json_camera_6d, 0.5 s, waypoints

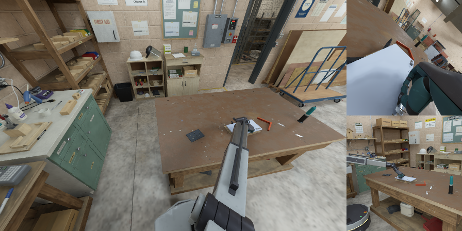R 668 155 1070, 14 74 66, 95 -30 14, 0, tips 18 41 103, 20 53 103, 7 33 73, -8 29 66, -17 31 59. Base. Camera 872, 0 -74 -67
{"arm": {"position": [0.668, 0.155, 1.070], "rotation": [-0.296, -0.601, 0.743, 0.945, -0.296, 0.137], "gripper": 0.000, "thumb": [0.018, 0.041, 0.103], "index": [0.020, 0.053, 0.103], "middle": [0.007, 0.033, 0.073], "ring": [-0.008, 0.029, 0.066], "little": [-0.017, 0.031, 0.059]}, "base": [0.000, 0.000, 0.000]}

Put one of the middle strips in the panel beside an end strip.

{"arm": {"position": [0.669, 0.155, 1.071], "rotation": [-0.296, -0.600, 0.743, 0.945, -0.297, 0.136], "gripper": 0.000, "thumb": [0.019, 0.043, 0.103], "index": [0.020, 0.049, 0.099], "middle": [0.007, 0.032, 0.073], "ring": [-0.009, 0.030, 0.065], "little": [-0.016, 0.031, 0.059]}, "base": [0.000, 0.000, 0.000]}
